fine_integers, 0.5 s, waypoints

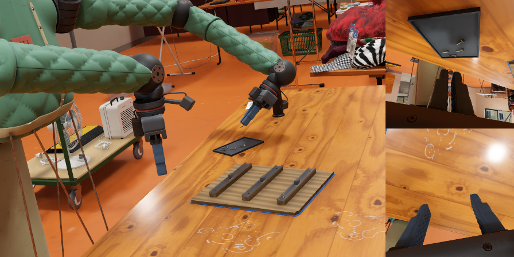R 598 -211 203, 0 -1 -100, 50 -87 1, 60. L 568 467 81, -56 -53 -63, 61 -78 11, 7. Camera 1191 -1273 635, -41 87 -29, 91 38 -15
59850,-21121,20261,30286,8122,27,5984,56754,46698,8146,24276,7707,-10861,658

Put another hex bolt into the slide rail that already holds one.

60012,-21014,20168,30232,8337,-8,5984,62862,40093,9084,26103,5734,-6496,6
